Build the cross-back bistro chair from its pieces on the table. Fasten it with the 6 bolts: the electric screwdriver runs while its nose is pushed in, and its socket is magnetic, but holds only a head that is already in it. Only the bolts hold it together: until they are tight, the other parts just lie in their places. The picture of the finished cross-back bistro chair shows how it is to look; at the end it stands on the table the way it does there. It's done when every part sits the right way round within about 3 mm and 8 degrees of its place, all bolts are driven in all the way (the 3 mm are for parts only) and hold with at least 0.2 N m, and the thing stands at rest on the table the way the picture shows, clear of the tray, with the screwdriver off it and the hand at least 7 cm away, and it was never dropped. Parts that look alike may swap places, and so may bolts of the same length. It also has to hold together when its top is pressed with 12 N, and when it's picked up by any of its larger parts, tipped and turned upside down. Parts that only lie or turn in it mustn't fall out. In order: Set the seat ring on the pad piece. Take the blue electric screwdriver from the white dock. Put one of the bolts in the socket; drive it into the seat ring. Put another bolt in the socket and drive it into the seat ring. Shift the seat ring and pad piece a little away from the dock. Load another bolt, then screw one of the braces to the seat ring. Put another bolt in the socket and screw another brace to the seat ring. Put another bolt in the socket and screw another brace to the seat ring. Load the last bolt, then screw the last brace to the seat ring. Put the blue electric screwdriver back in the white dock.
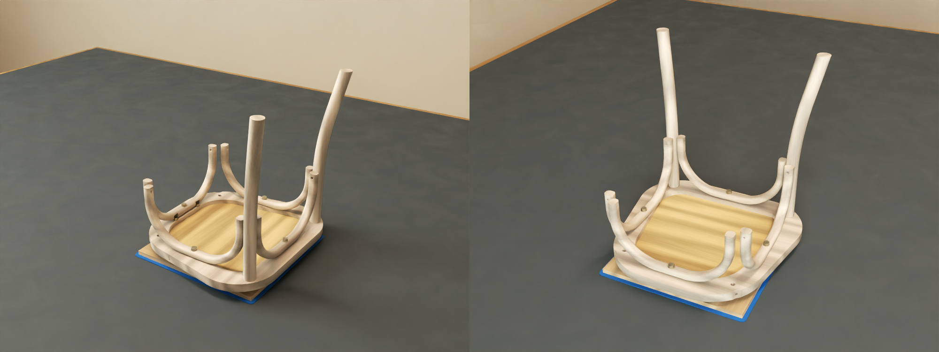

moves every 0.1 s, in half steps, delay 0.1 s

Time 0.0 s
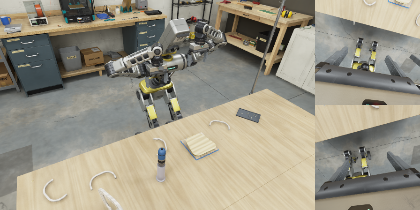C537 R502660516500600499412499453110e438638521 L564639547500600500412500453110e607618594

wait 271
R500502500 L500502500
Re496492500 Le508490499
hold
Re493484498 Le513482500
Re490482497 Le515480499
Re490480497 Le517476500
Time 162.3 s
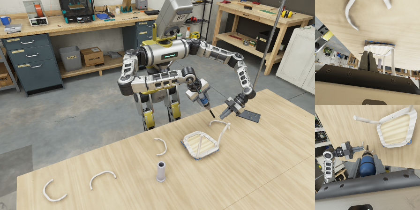C537 R568659471553583517424555466035e467628461 L599700489432570477532500405002e633643571

R542528534
R520518514502502499500
R507508502
hold
hold
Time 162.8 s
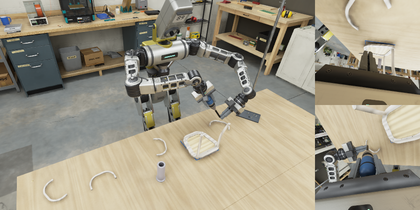C537 R576664477555582518423558474035e475630462 L599700489432570477532500405002e633644571

hold
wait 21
L500500496
L500498489
L500494483
L499492481
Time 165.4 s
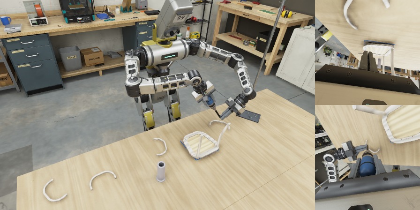C537 R576664477555582518423558474035e475630462 L599700487432570477532500405002e633644570

L497492486
L497492492
hold
hold
hold
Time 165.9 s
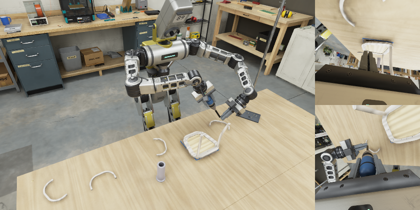C537 R576664477555582518423558474035e475630462 L599698485432570477532500405002e632643567

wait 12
L498496501
L496494500
L495494498
L495496498
R500496500495494498500 L496498500499500503500
R501496502490484495500 L496498500496500508500
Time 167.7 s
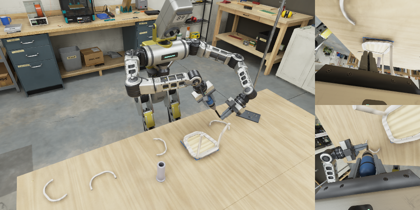C537 R576664477555582518423558474035e475630462 L598697484432570477532500405002e632643567

R501496502478466491500 L497498499496500512500
R501496502464446488500 L497498497495500515500e496508500
R501498502457434486500 L495498498495500517500
R501498502458434485500 L495496498495500517500
R501500502470452488500
